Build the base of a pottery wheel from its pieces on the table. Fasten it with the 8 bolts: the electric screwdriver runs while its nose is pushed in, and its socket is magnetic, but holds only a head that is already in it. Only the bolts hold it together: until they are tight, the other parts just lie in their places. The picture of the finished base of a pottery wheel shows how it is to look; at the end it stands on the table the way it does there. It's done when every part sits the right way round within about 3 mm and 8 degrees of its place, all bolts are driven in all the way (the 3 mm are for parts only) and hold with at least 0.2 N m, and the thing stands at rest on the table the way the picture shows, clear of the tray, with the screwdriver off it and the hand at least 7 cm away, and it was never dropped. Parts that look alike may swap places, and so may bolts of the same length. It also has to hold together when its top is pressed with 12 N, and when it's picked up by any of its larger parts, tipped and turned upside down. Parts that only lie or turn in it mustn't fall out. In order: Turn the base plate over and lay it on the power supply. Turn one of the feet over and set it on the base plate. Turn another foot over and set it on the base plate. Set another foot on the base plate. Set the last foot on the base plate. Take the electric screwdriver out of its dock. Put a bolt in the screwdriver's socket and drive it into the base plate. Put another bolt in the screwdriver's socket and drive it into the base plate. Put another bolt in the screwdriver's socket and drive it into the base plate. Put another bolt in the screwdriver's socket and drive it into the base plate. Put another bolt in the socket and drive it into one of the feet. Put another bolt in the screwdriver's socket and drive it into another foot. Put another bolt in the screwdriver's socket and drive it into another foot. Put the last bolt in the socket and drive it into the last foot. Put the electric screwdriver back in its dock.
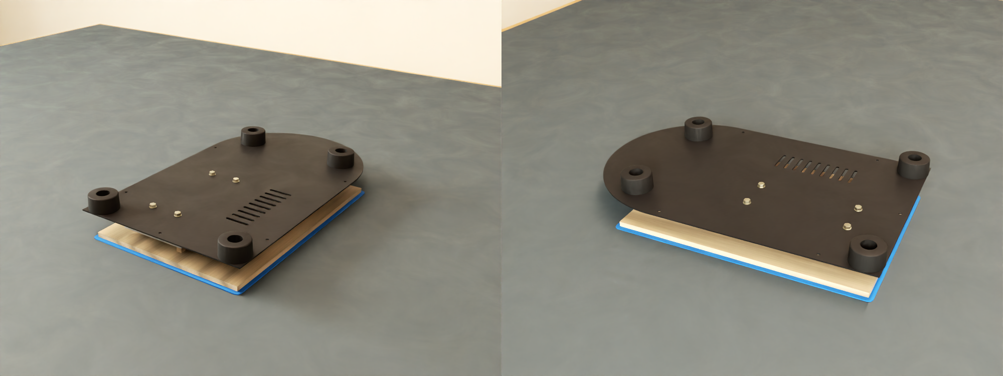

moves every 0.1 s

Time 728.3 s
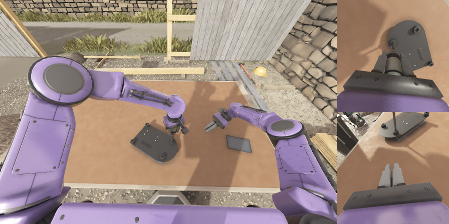C550 R561666346421551465459498591010e600590296 L510644330500600501406501467034e447541300

hold
hold
hold
hold
hold
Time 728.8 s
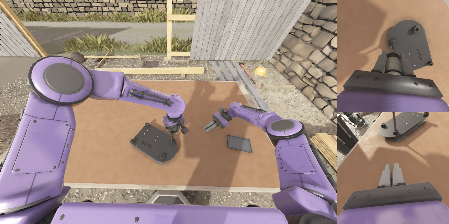C550 R561666346421551465459498591010e600590296 L510644330500600501406501467034e447541300

hold
hold
hold
hold
hold
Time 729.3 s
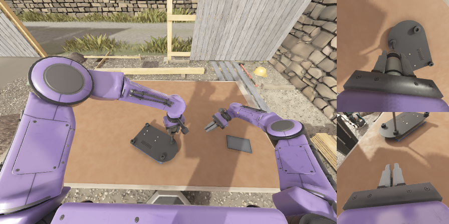C550 R561666346421551465459498591010e600590296 L510644330500600501406501467034e447541300

hold
hold
hold
hold
hold
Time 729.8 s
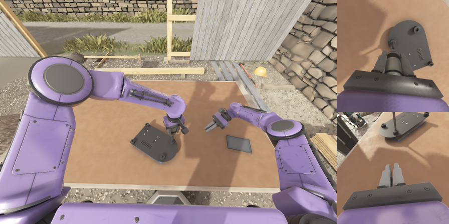C550 R561666346421551465459498591010e600590296 L510644330500600501406501467034e447541300

hold
hold
hold
hold
hold
